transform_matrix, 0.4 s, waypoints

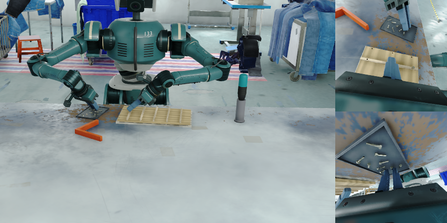R 379 -176 23, -52 37 -77, -58 -82 0, 10. L 438 -11 40, -7 -73 -68, -99 10 -1, 0. Base. Camera 2244 73 705, -94 4 -35, 3 100 3
right matrix: 0.632 -0.579 -0.516 0.379 -0.447 -0.816 0.368 -0.176 -0.633 -0.002 -0.774 0.023; gripper: 0.010
left matrix: -0.075 -0.995 -0.072 0.438 -0.673 0.103 -0.733 -0.011 0.736 -0.007 -0.677 0.040; gripper: 0.000
base: 0.000 0.000 0.000

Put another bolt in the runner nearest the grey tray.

right matrix: 0.738 -0.301 -0.604 0.384 -0.232 -0.954 0.192 -0.169 -0.634 -0.001 -0.773 0.022
left matrix: -0.074 -0.995 -0.073 0.437 -0.676 0.104 -0.729 -0.010 0.733 -0.004 -0.680 0.037
